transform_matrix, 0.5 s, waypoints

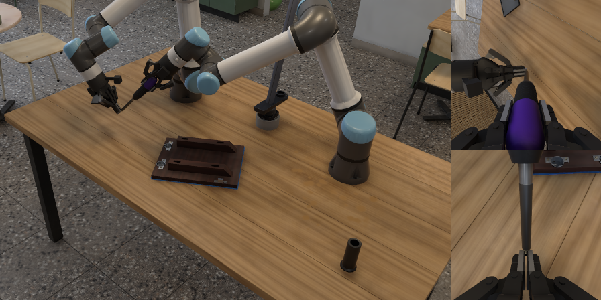R 464 -411 873, -25 44 -86, 87 50 0, 2. L 392 -287 996, 35 -58 -74, -37 64 -68, 31. Camera 1465 943 1866, -63 -50 -59, -64 77 4
right matrix: -0.428 0.867 -0.255 0.464 0.745 0.498 0.443 -0.411 0.511 0.000 -0.860 0.873; gripper: 0.002
left matrix: -0.862 -0.366 0.349 0.392 -0.506 0.640 -0.578 -0.287 -0.012 -0.675 -0.737 0.996; gripper: 0.031

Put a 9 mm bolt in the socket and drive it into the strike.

right matrix: -0.428 0.867 -0.255 0.463 0.744 0.498 0.444 -0.409 0.512 0.000 -0.859 0.875; gripper: 0.000
left matrix: -0.862 -0.365 0.351 0.392 -0.506 0.639 -0.579 -0.287 -0.012 -0.677 -0.736 0.997; gripper: 0.021
